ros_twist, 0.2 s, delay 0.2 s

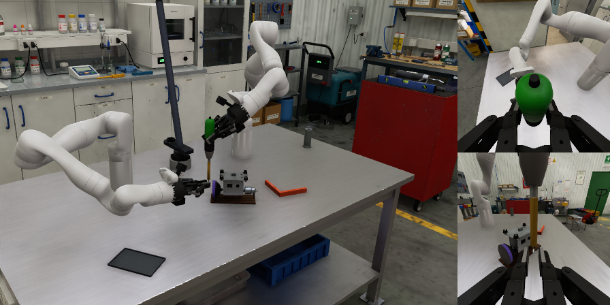R 448 -205 140, 0 100 -9, 100 0 0, 16. L 449 -175 318, -21 -80 -56, -97 25 1, 34. Camera 1560 -1043 804, -71 61 -36, 64 77 4

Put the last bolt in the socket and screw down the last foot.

right_twist: {linear: {x: 0.002, y: -0.148, z: 0.118}, angular: {x: 0.00, y: 0.00, z: 0.00}}
right_gripper: {position: 0.016}
left_twist: {linear: {x: -0.034, y: 0.191, z: 0.017}, angular: {x: 0.00, y: 0.00, z: 0.00}}
left_gripper: {position: 0.000}
